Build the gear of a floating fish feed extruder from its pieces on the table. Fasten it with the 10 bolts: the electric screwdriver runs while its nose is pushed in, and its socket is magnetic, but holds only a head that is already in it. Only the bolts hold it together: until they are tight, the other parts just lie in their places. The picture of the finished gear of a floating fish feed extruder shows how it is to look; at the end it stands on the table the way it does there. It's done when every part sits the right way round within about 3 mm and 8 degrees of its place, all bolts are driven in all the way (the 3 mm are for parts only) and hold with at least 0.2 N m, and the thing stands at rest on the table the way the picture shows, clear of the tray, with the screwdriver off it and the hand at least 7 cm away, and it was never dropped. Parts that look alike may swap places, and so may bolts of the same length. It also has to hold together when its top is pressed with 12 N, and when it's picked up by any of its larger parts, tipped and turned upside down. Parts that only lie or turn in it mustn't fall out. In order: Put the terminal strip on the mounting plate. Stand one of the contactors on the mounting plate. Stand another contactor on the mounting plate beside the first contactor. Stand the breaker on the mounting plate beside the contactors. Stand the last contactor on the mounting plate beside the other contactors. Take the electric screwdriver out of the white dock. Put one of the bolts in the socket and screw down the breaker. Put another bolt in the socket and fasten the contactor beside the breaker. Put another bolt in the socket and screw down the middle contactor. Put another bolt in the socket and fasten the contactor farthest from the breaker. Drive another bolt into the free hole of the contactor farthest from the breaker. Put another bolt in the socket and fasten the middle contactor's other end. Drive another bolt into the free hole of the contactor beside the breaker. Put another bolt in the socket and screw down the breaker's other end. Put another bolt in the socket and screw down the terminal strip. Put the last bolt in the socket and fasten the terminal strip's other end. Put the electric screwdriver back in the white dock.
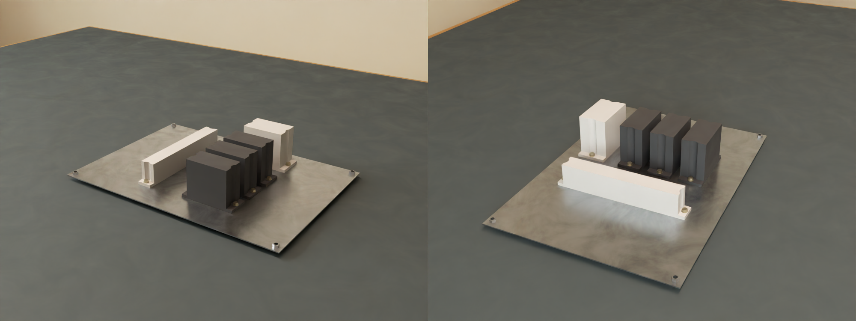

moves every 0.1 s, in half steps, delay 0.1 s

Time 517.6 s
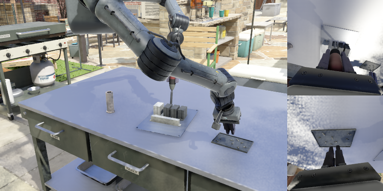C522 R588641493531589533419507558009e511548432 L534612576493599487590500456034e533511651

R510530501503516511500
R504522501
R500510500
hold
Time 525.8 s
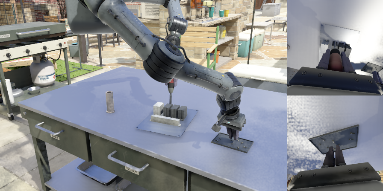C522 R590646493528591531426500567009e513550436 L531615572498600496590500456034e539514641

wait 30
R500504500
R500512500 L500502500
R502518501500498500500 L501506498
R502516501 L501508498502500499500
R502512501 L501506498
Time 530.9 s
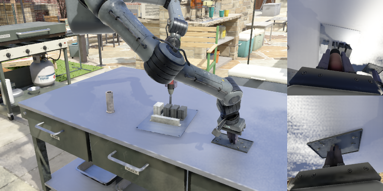C522 R590651493527591531425500566004e514552439 L531617571497600496590501456034e539515640

R499502498489500510500
R497502497487500511500
R495502495487500511500 L499506502
R497502495487500511500
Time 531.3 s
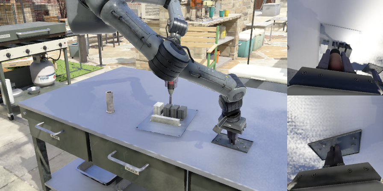C522 R589651492520595523425500566004e518551444 L531617571497600496590501456034e539515640

R495502495487500511500
R495502497489500510500 L499504502500500500500
R495500495489500510500
R497500497492500508500
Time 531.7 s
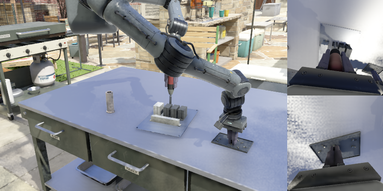C522 R588652491512598514425500566004e523550449 L531617571497600496590501456034e539515640

hold
R500502500498500501500 L499506502
R501504498493500504500
R504504501492500508500
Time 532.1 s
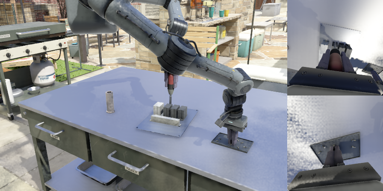C522 R588652490509599510425500566004e525549453 L531617571497600496590501456034e539515640

R503504503492500508500
R501504502492500506495 L501506502
hold
L499506502
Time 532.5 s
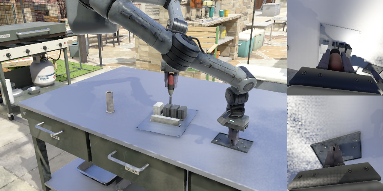C522 R589652491504600504425500566004e528548459 L531617571497600496590501456034e539515640

hold
R500502500500500500500
hold
hold
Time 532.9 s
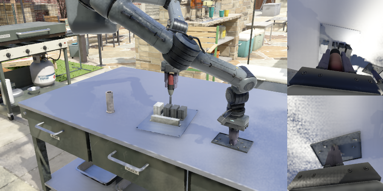C522 R589652491504600504425500566001e528548460 L531617571497600496590501456034e539515640

hold
hold
hold
R500496500
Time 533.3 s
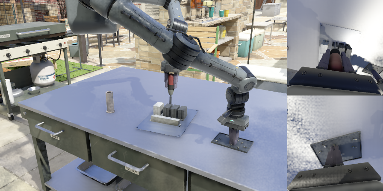C522 R589652491504600504425500566001e528548460 L531617571497600496590501456034e539515640

R500482500
R500470500
R501468498
R500468500
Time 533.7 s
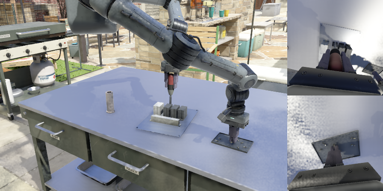C522 R589648491504600504425500566001e528546456 L531617571497600496590501456034e539515640

R498466501500496500500
R494468500503488495500e494484461
R483476502507470487500
R472486503509456480500
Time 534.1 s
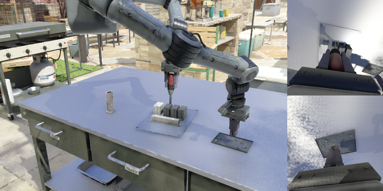C522 R588641491507600506420502561001e526544447 L531617572497600496590501456034e539515640

R465494505509448475500
R464498505507446473500
R466496503506446470500
R466494503504448470500
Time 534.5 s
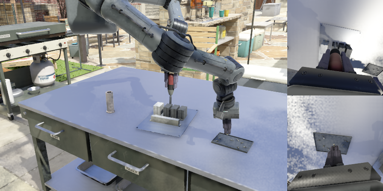C522 R580639492521596517405517525001e515543431 L531617571497600496590501456034e539515640

R468494504502448468500
R467496506501450465500
R466494503497452464500
R466492503495452464500
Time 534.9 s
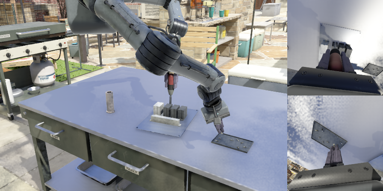C522 R573638493536589529409541488001e504540420 L531617571497600496590501456034e539515640

R467492506494452461500e463486467
R467494506492454459500
R468492502490456458500
R468492502488458458500
